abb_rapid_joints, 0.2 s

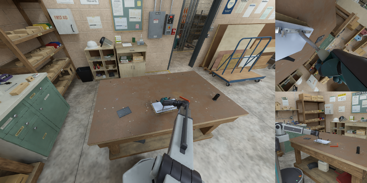R joints 40 74 100 79 -87 159, 645 -207 172, 97 24 -10, -25 95 -20, 0, tips 36 65 102, 19 32 73, 5 28 74, -9 26 68, -20 27 68. Torso joints 645. Base. Camera 36 155 872, 73 -13 -67, -18 -98 0
MoveAbsJ [39.5,74.4,100.4,78.6,-87.3,158.7], vmax, fine, tool0;
g_MoveTo 0.0;
Set_thumb [36.1,65.2,101.7];
Set_index [19.0,31.6,73.5];
Set_middle [5.4,28.4,73.8];
Set_ring [-8.6,26.0,68.4];
Set_little [-19.8,27.4,68.2];
Set_torso [645.0];
Set_base [0.0,0.0,0.0];

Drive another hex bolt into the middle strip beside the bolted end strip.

MoveAbsJ [39.5,74.6,100.2,78.3,-87.3,159.0], vmax, fine, tool0;
Set_thumb [34.4,68.2,100.4];
Set_index [20.0,29.6,68.5];
Set_middle [5.4,28.7,73.4];
Set_ring [-7.9,26.1,60.4];
Set_little [-17.8,27.4,52.2];
Set_base [0.0,0.1,0.0];
